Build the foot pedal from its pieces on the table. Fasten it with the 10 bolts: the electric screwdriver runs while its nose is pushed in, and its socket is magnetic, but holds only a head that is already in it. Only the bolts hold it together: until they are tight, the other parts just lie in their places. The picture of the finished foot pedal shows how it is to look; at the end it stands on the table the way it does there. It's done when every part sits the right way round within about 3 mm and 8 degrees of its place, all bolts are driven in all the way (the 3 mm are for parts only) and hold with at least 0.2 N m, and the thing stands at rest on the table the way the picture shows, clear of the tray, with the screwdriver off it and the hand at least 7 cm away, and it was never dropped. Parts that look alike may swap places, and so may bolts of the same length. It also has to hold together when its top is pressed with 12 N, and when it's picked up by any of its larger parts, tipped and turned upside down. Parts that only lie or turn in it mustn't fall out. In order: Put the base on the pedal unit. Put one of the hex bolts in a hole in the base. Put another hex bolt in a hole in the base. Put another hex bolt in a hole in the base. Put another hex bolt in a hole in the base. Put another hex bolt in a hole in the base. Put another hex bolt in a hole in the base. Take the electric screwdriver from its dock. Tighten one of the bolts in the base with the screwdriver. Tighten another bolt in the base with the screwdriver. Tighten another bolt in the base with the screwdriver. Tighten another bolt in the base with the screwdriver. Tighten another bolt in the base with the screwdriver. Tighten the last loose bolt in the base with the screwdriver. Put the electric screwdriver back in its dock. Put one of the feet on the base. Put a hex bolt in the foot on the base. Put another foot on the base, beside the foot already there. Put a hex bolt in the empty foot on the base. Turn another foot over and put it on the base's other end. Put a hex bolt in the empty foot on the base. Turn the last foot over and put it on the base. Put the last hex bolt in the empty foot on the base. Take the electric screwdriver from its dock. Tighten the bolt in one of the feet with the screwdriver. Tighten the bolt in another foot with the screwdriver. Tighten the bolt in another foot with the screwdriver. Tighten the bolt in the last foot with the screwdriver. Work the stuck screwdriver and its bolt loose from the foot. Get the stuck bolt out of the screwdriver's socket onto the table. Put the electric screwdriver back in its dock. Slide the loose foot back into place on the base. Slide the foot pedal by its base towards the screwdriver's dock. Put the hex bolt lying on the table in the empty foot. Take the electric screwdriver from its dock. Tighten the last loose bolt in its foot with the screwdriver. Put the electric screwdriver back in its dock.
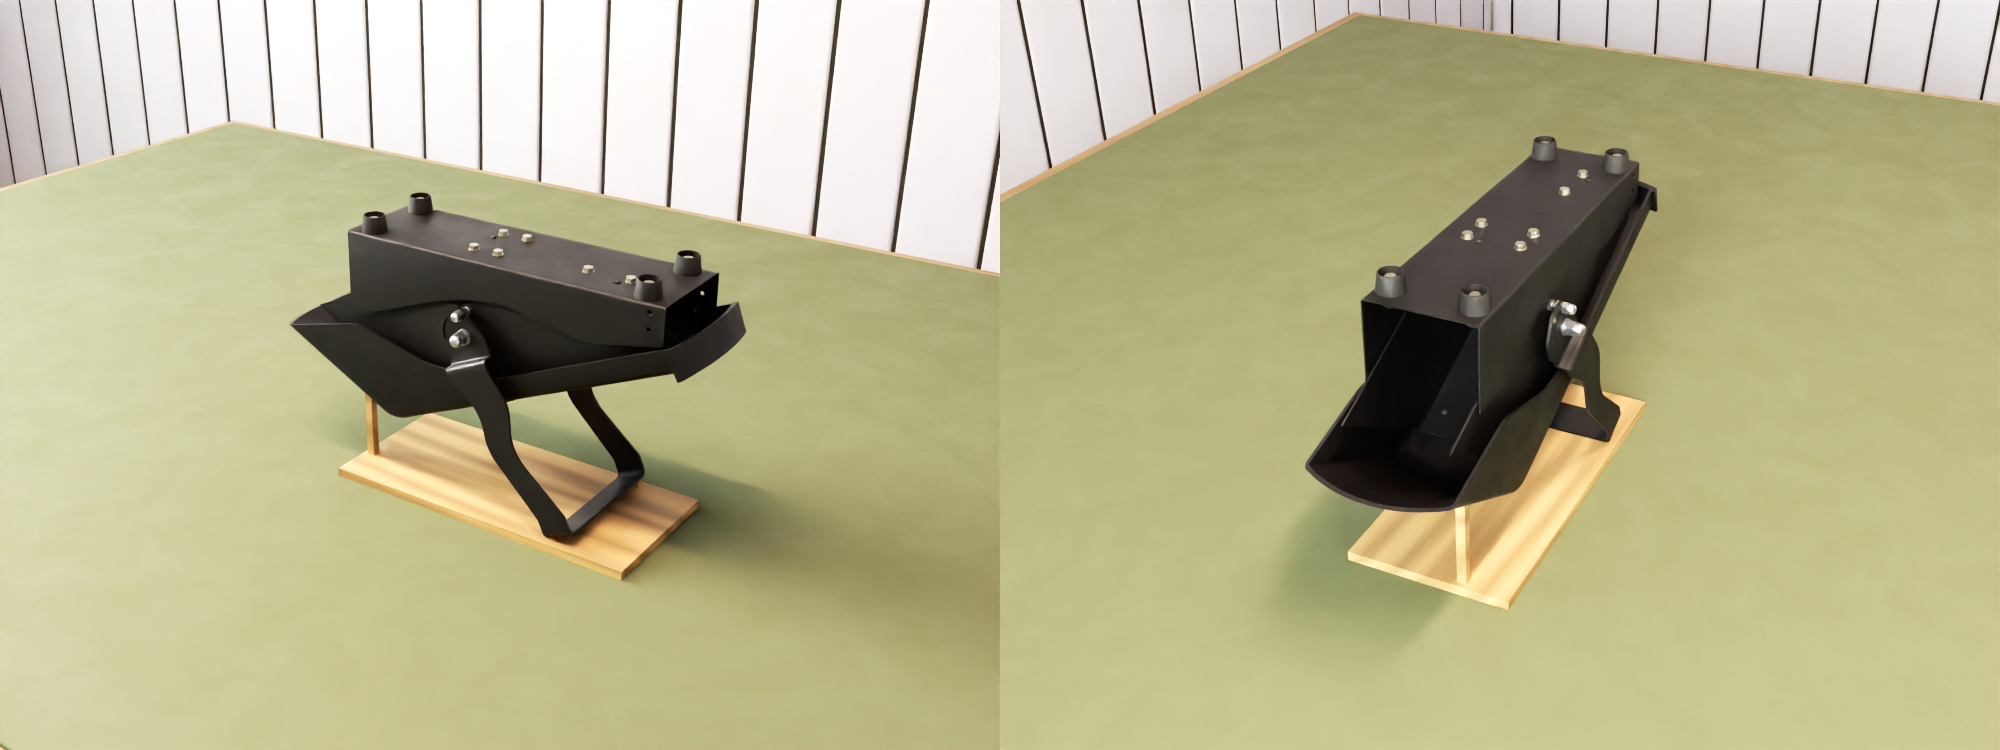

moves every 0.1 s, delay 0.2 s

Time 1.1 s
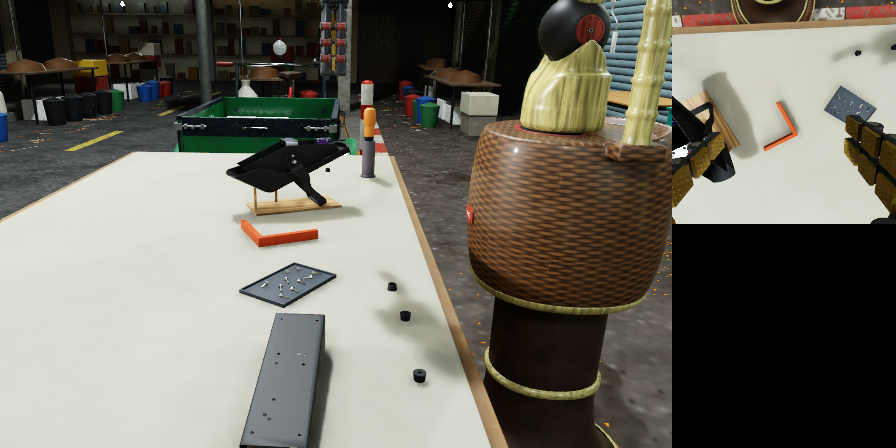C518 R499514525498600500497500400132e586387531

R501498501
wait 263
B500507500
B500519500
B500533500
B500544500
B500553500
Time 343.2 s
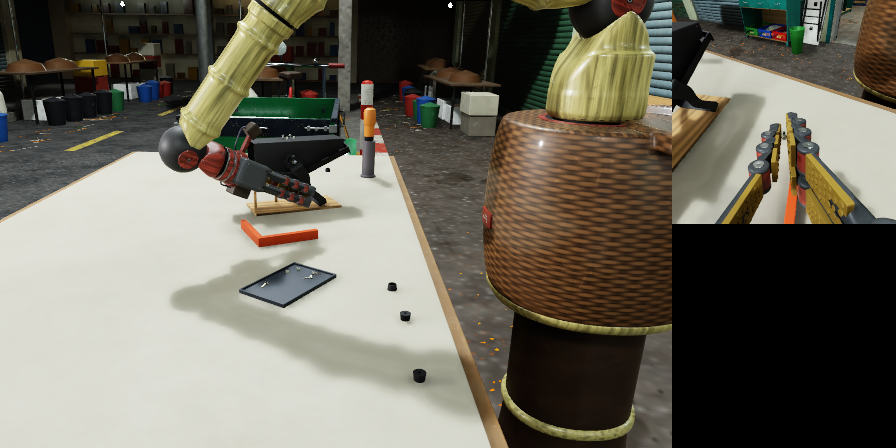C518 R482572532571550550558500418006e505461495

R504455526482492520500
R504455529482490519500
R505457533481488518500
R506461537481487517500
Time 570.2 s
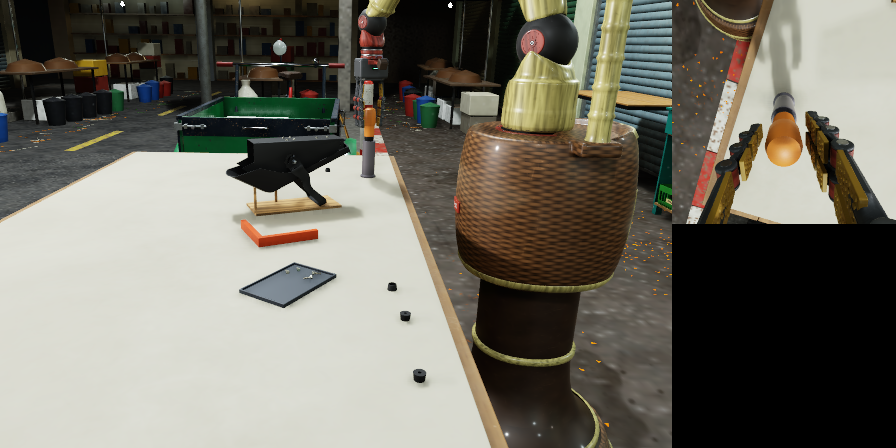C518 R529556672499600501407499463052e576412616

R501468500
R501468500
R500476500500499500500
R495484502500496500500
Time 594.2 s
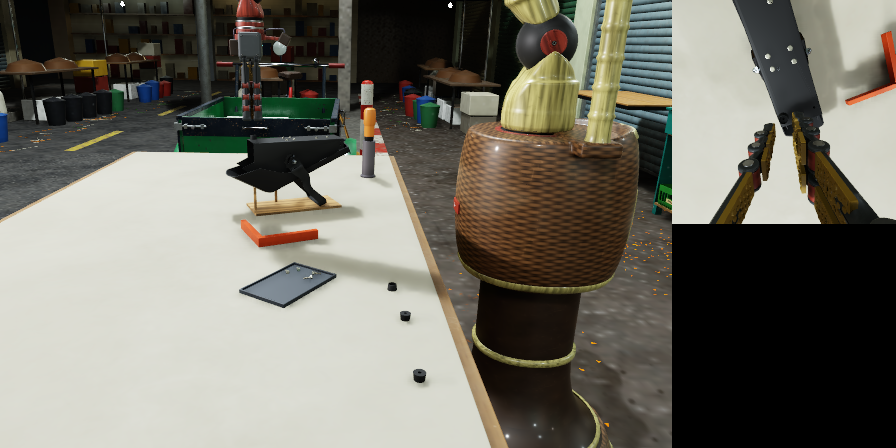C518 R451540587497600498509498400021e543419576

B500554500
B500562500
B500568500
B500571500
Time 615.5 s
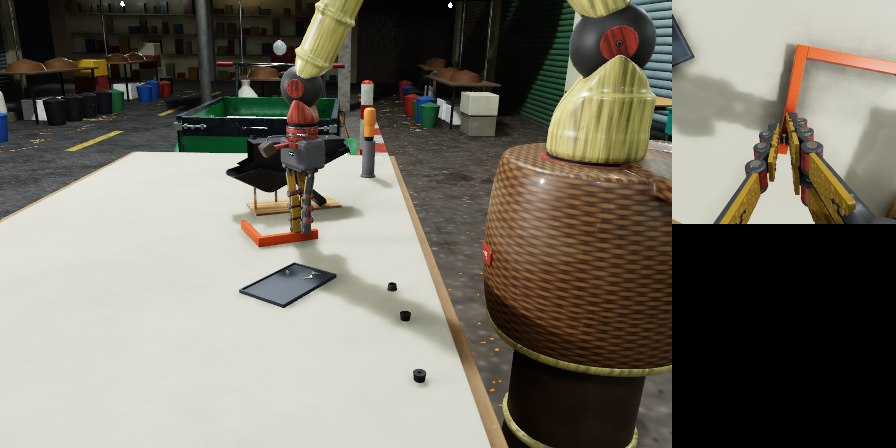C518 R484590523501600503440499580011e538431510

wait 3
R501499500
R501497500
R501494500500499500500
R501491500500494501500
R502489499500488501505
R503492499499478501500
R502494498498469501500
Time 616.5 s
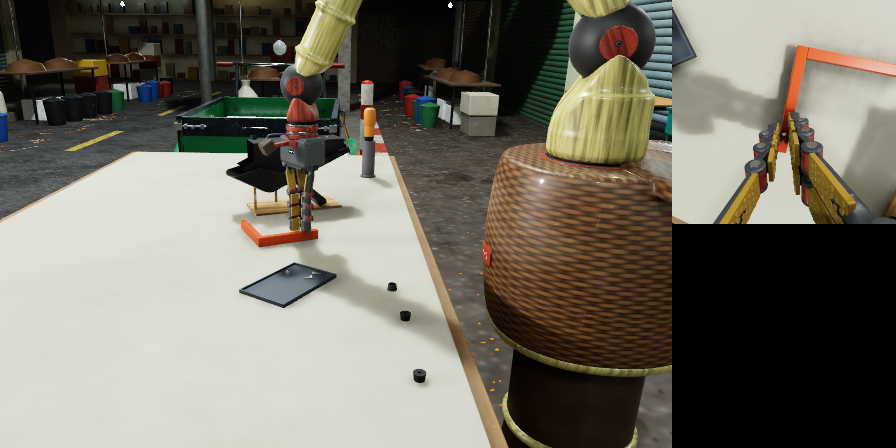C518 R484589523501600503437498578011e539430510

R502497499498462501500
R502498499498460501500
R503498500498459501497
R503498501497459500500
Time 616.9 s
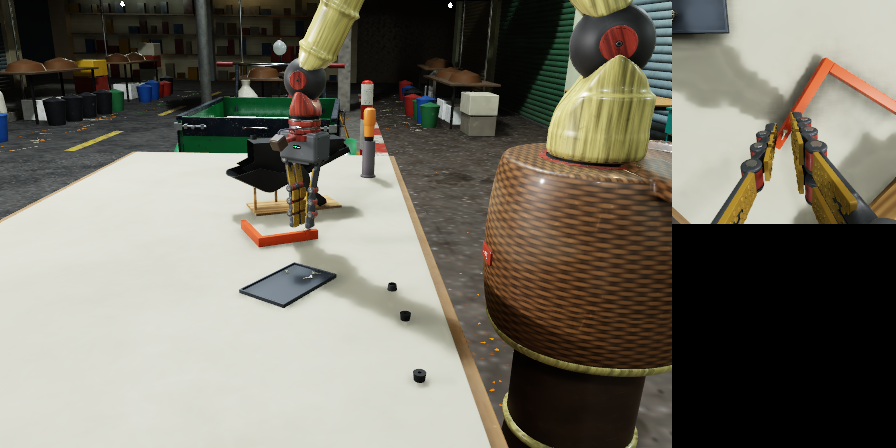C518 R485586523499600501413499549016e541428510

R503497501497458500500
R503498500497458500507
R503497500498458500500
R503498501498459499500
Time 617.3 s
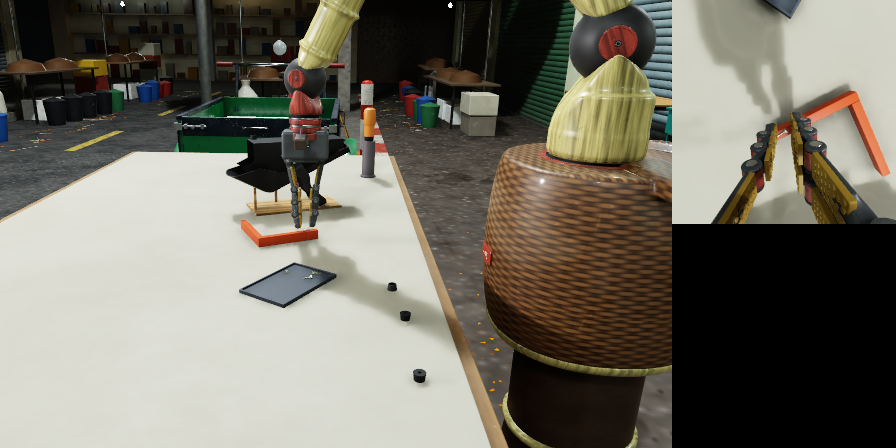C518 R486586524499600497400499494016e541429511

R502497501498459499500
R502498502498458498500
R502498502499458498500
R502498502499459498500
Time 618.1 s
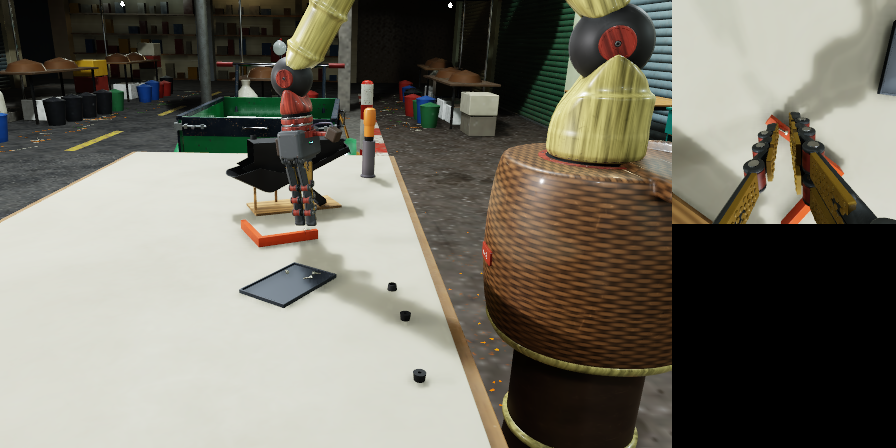C518 R487586527509599495465499406013e538432511

R497500500503461477500
R497501500506462475500
R498501498510467475500
R498501497512475476500
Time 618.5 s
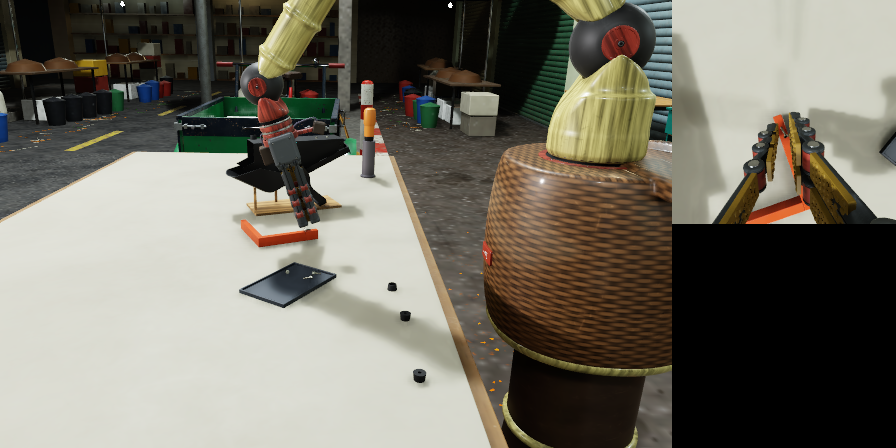C518 R485585528532595505520499402013e528440507

R499501497514485476500
R499501498515493477500
R499502498516497477500
R499503498516499478500
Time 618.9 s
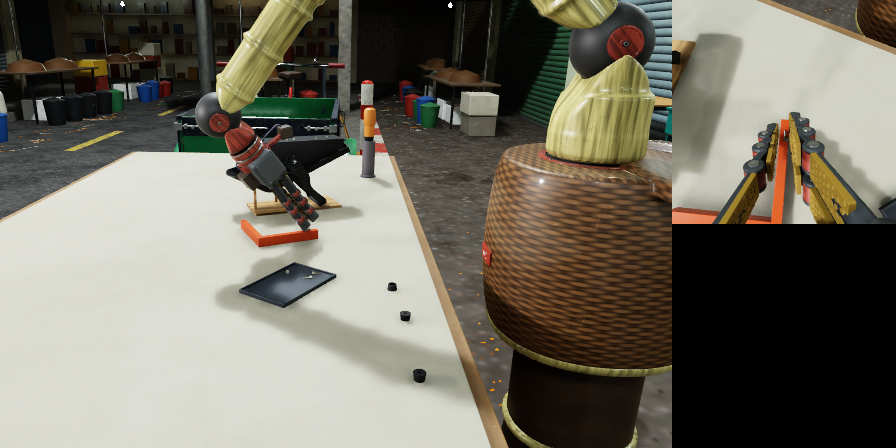C518 R483586528555577533553498415013e516456496

R500504498516500478500
R500503499516500479500
R501503499513500482500
R501503500511500486500
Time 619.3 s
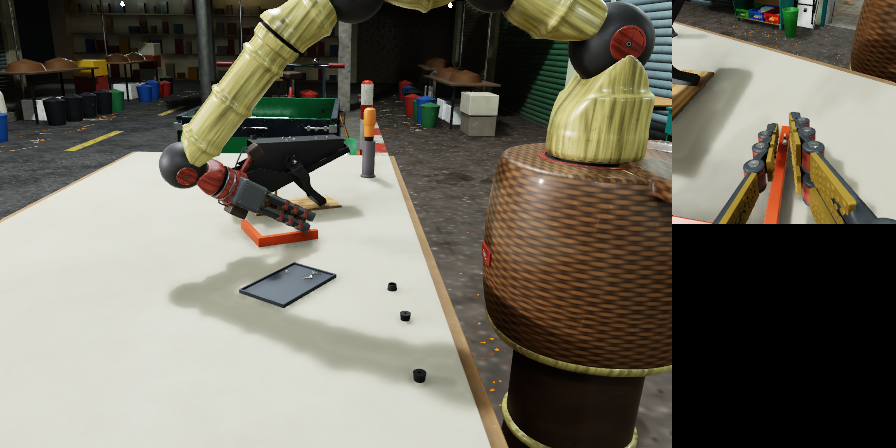C518 R481586527574548547555498416013e506480490

R502502501507500492500
hold
hold
R502498501500500500500
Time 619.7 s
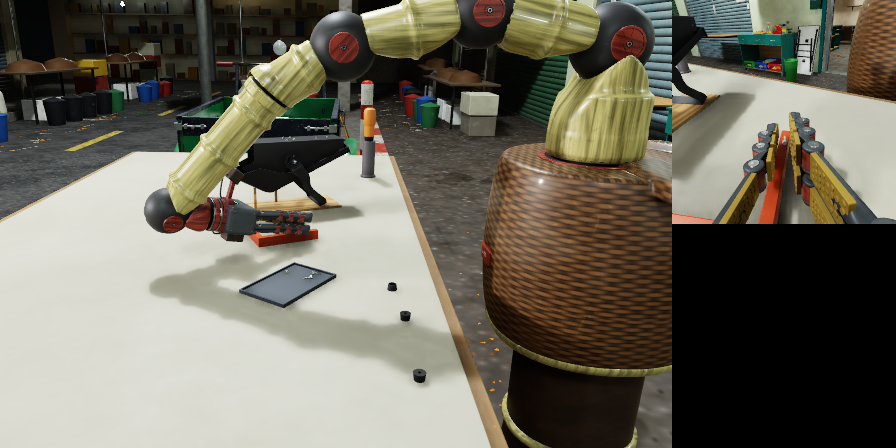C518 R481588526581525552554499416013e504501488

hold
hold
hold
hold
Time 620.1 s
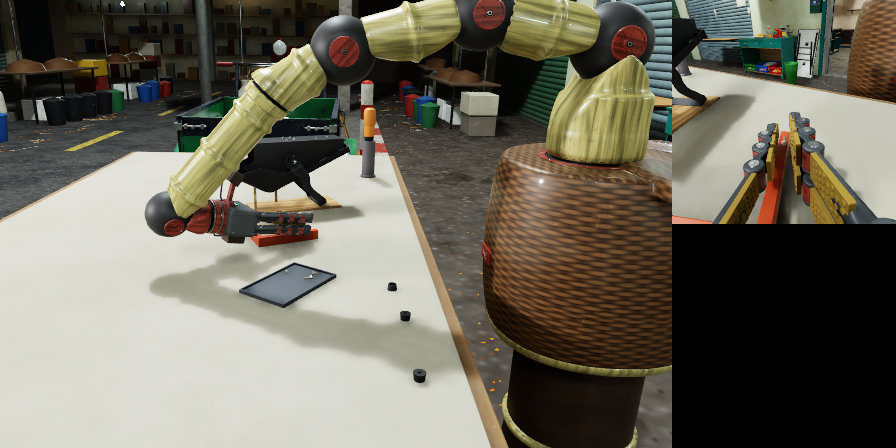C518 R481588526581525553554500416013e504501488

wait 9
R501500500
R502502501
R502503501
R502503501
R502502500
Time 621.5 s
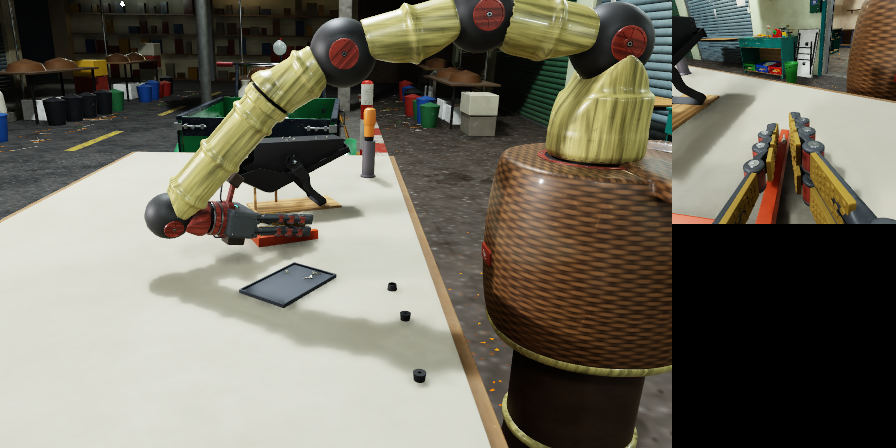C518 R481589526581525553554500416013e504502488

R502502500
R502501500
hold
R502500501
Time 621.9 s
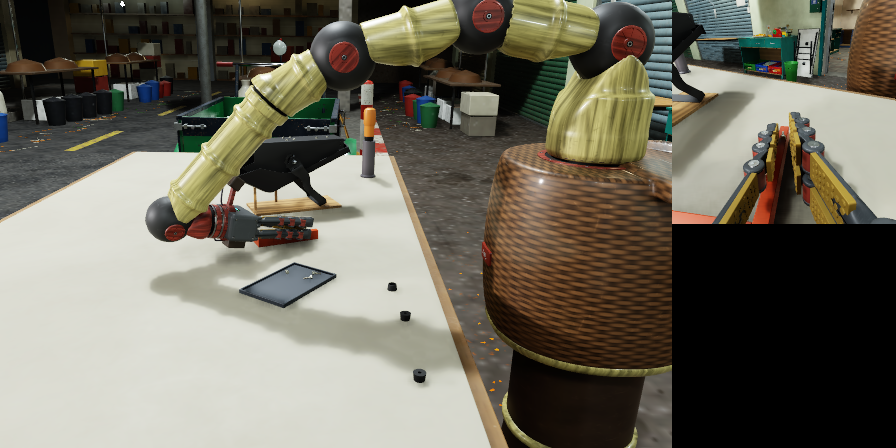C518 R481590526581525553554500416013e504503488

hold
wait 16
R502500501500500500487
hold
hold
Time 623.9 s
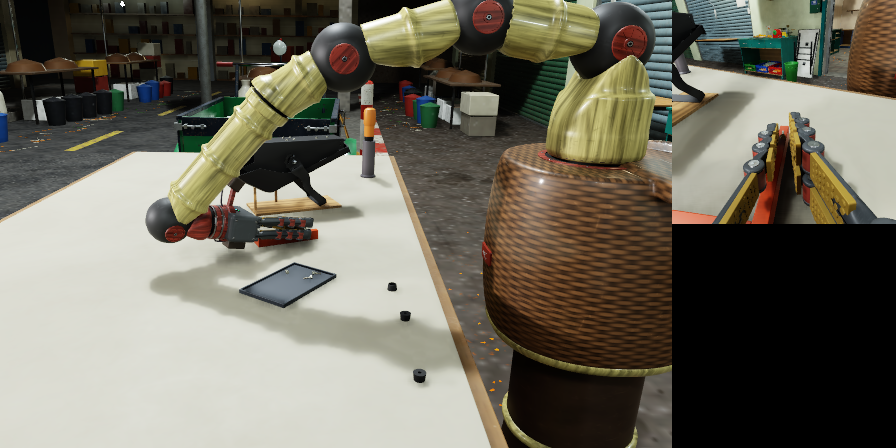C518 R481590526581524553554500416013e504504488

hold
hold
hold
hold
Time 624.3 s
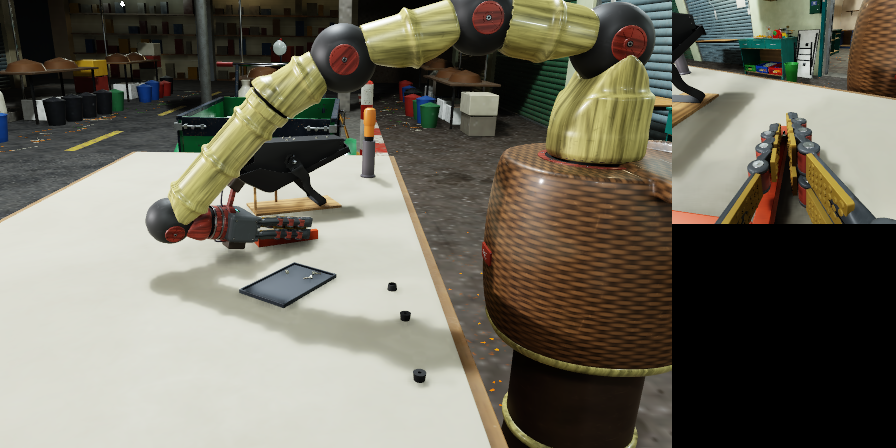C518 R481590526582524553554500416007e504504488

hold
hold
hold
hold
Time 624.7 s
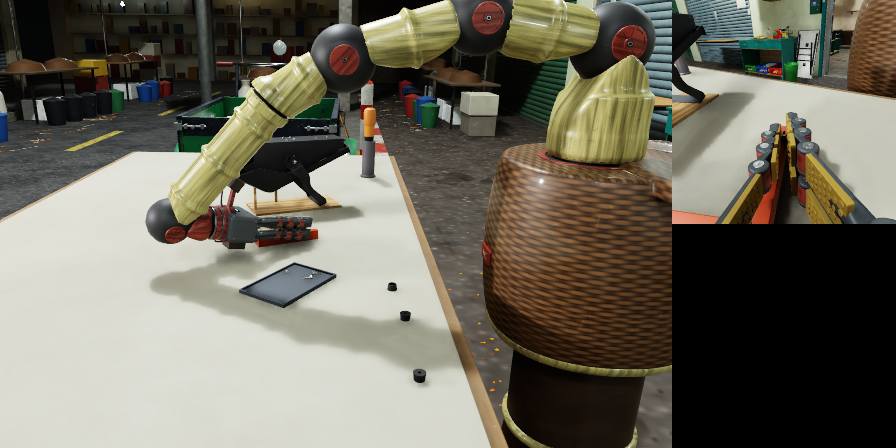C518 R481590526582524553554500416006e504504488

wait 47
R501497501499500501500
R500492502
R499483504497500503500
R498473507495500507500
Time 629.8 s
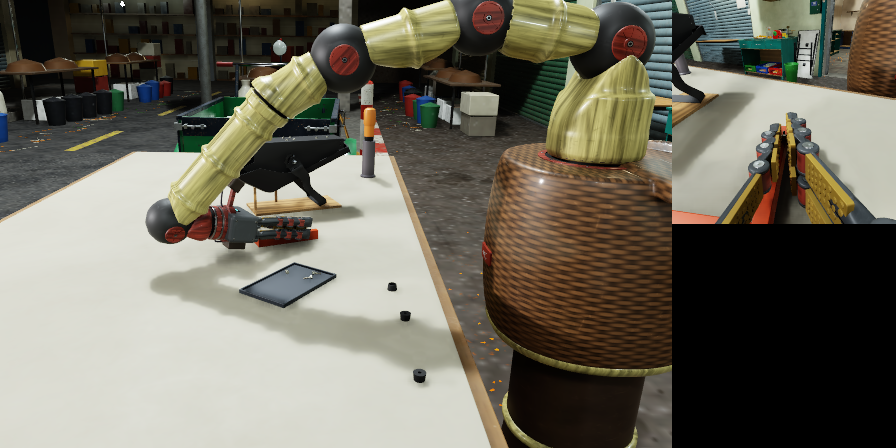C518 R482590526581524553554500416006e504504488

R496464511492500512500
R493459515489502517500
R490458518486501520500
R488456519484501522500
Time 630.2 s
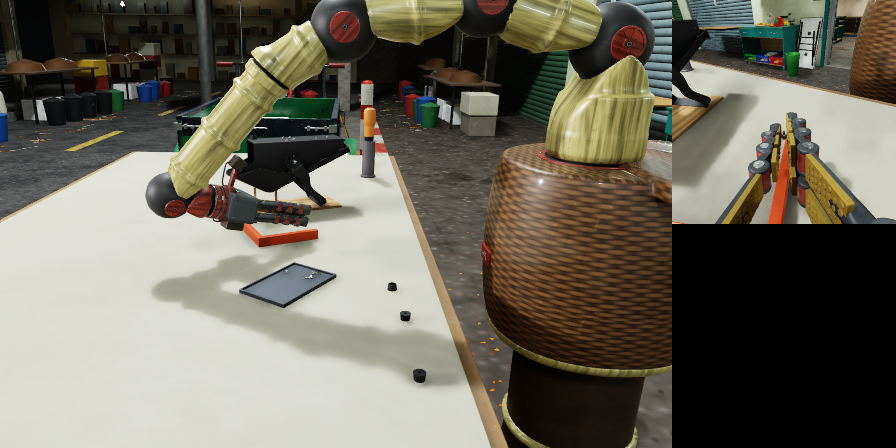C518 R481582528579534552555499417006e504489489

R488454520484501523500
R489453522484501523500
R489453524484500523500
R488453527484500523500
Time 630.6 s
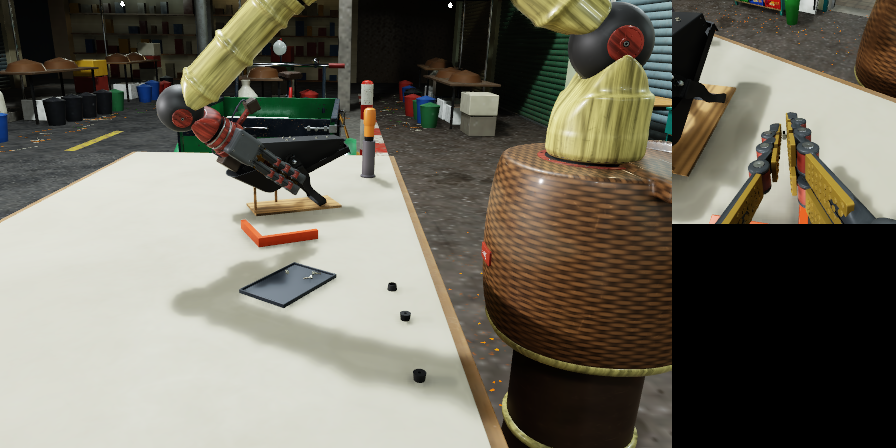C518 R476566535565564541554498416006e514456497

R485457531484500522500
R481465537484500522500
R478475544484500521500
R474485550485499520500
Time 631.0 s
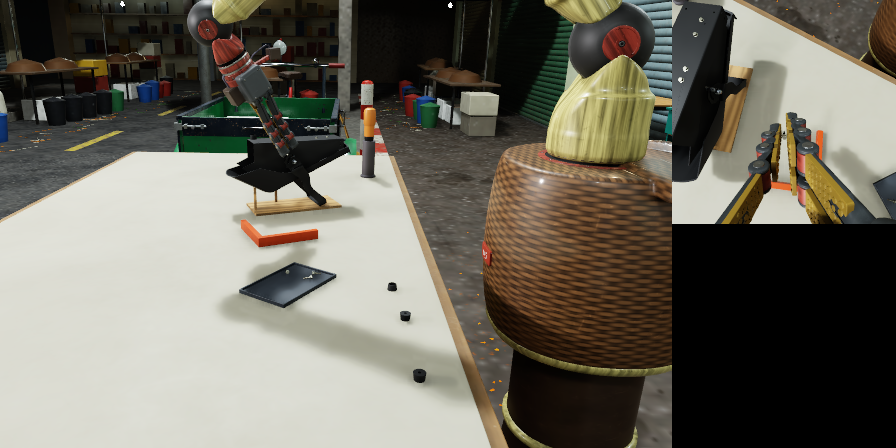C518 R471549546541588524555498417006e530431507

R472491553487499518500
R471495553489499516500
R473497550491499513500
R476500543494499510500
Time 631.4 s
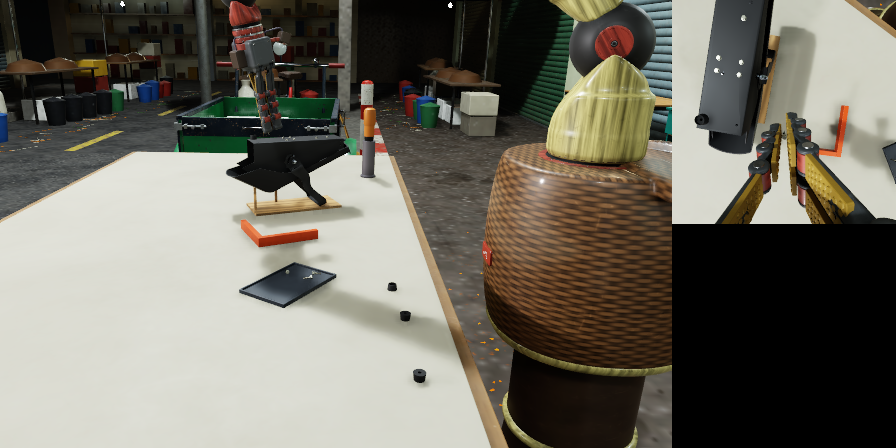C518 R461542564515599505557495418006e538427521

R481504533496499507500
R488507520
R494507509500500502500
R498503502
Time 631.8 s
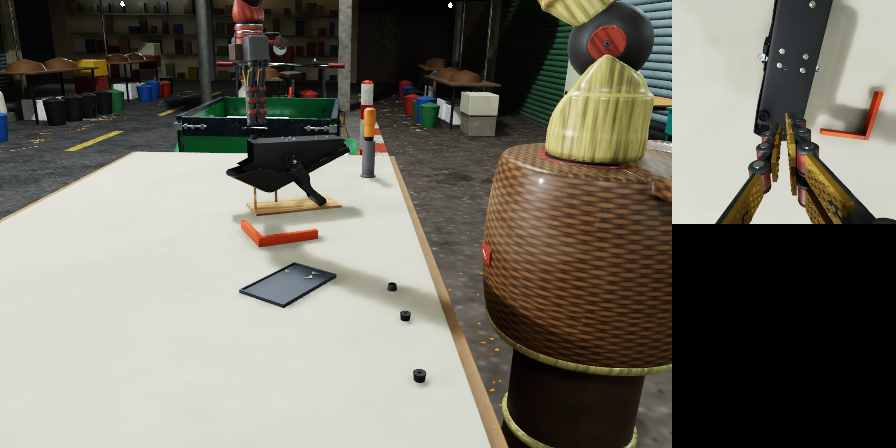C518 R451543583501600494558495419006e536435534

hold
hold
hold
hold
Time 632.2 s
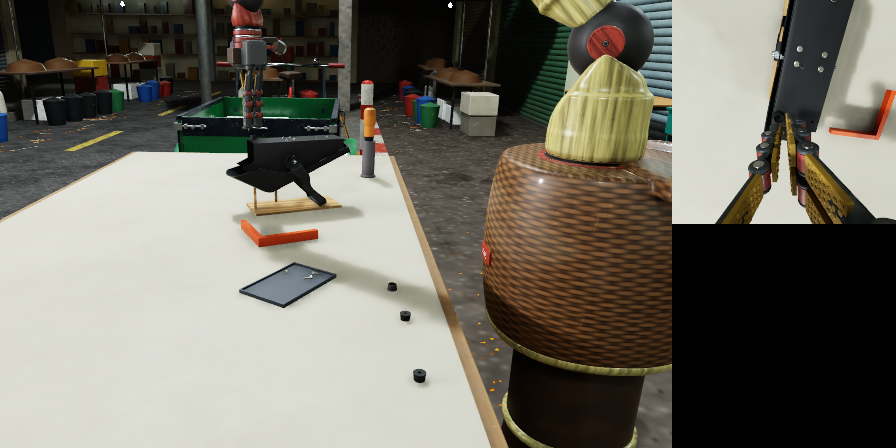C518 R449545585499600494558496419006e535437536

hold
hold
hold
hold
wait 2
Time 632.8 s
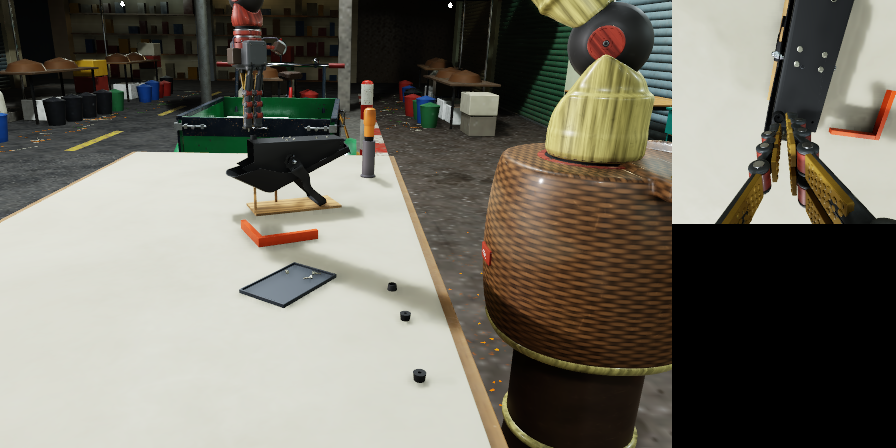C518 R449545585500600494558495419006e535437536

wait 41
R502498499
R504499502
R506501506
R506503507
R506504506
R504505503
R503504501
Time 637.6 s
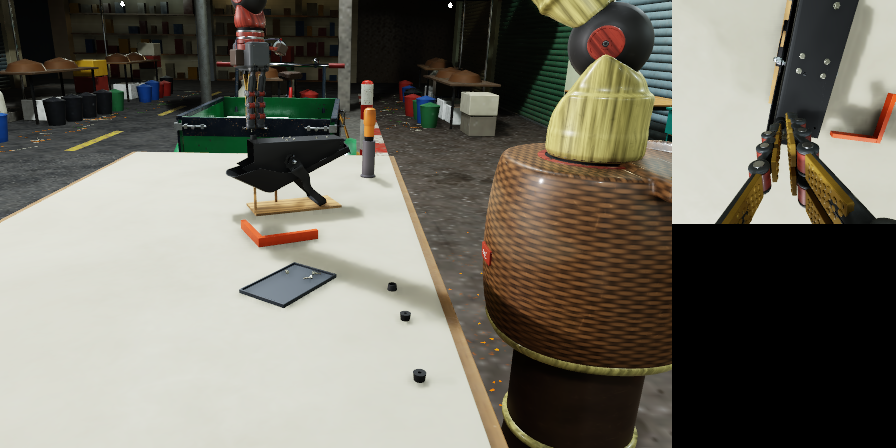C518 R450546588499600494558495419006e535438537

R501502499
hold
hold
hold
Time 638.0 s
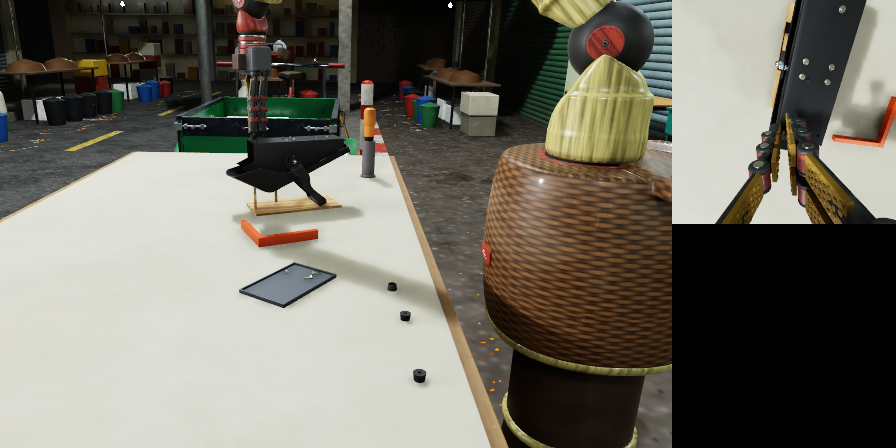C518 R451548589500600494558495419006e535439538

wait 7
R502499499
R501499499
R501500499
hold
hold
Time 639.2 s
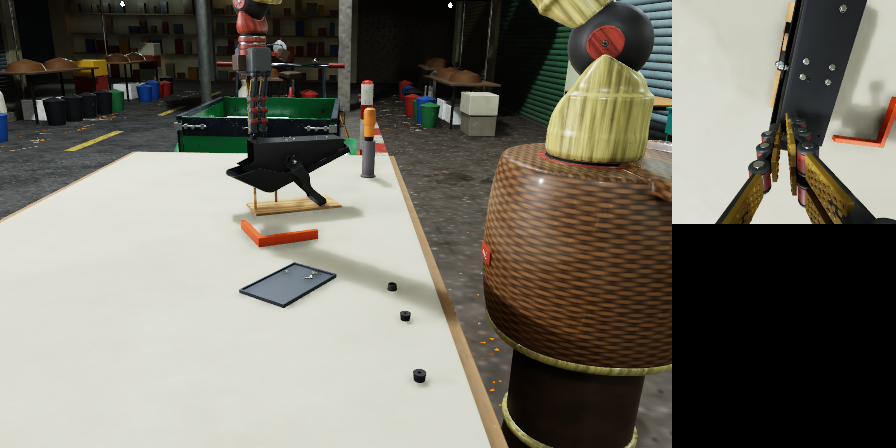C518 R451549589500600494558495419006e535439538

R502499498
hold
hold
R501498499
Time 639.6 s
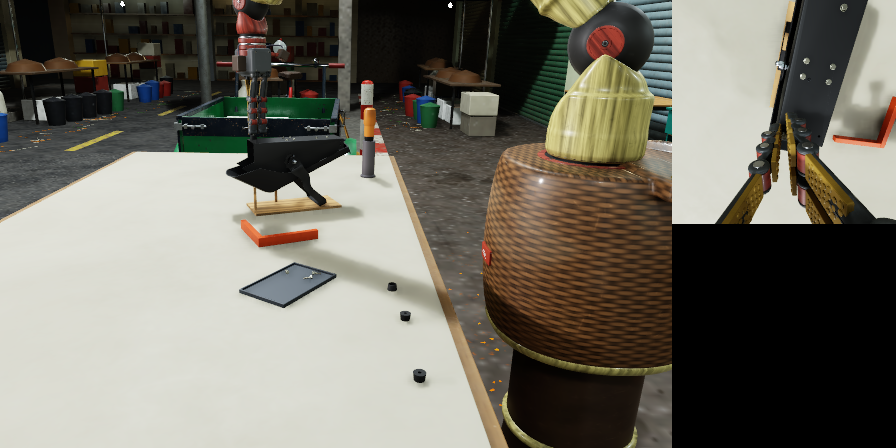C518 R451549589499600494558496419006e535439538

hold
hold
hold
hold
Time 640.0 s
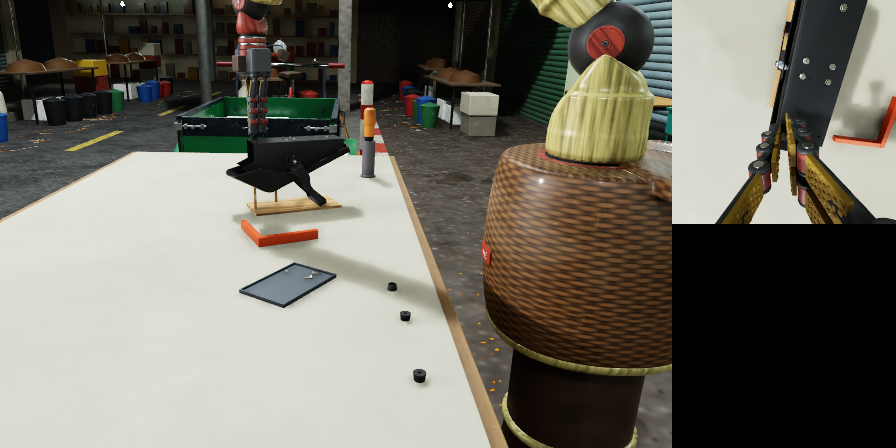C518 R451549589500600494558495419006e535439538

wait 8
R501498499
R500499499
R500499498
hold
R502500497
hold
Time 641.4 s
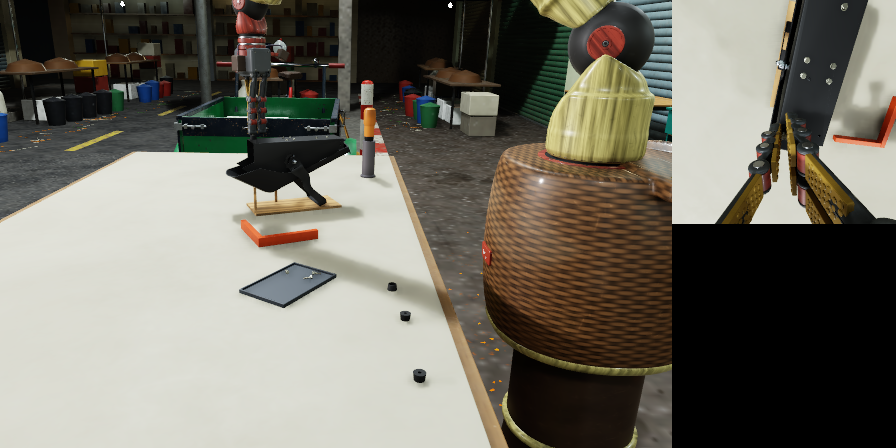C518 R451549589500600494558495419006e535439538

R503499498
R503497500
hold
R502498501
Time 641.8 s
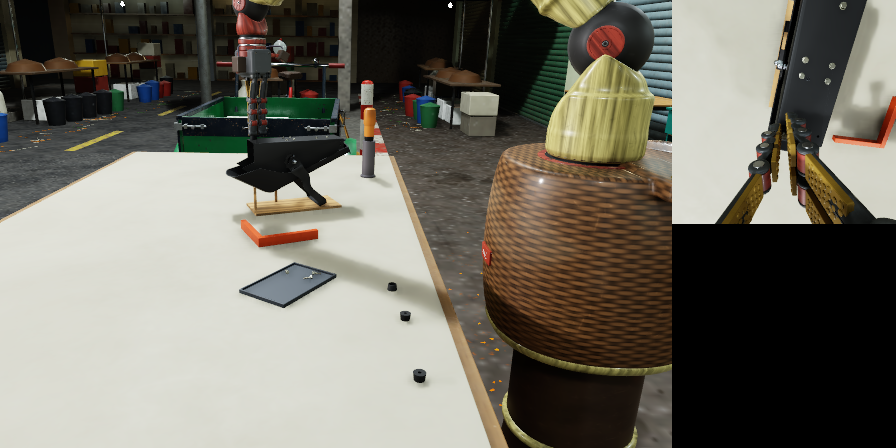C518 R451549588500600494558495419006e535439538

R500499501
R499499500
R499499499
R500499498
